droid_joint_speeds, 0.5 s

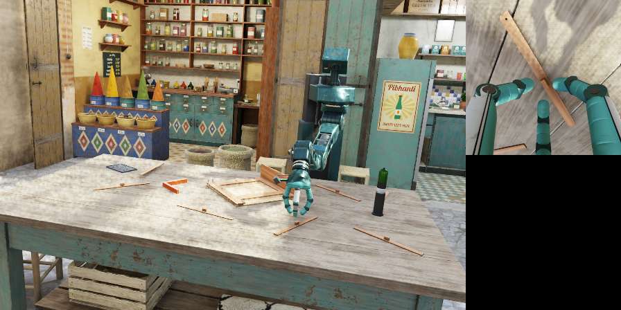R joints 29 60 58 8 -73 171, 662 -297 60, 10 -3 -99, -94 31 -11, 33, tips 0 -25 152, 21 12 152, -21 12 152. Torso joints 452. Base. Camera 2060 -659 605, -97 8 -23, 7 100 5

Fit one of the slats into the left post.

[-0.01, 0.09, -0.25, -0.03, 0.00, -0.01, 0.78, 0.000, 0.000, 0.000, 0.000, 0.000, 0.000, 0.000, 0.000, 0.000, 0.000, 0.000, 0.000, 0.000]
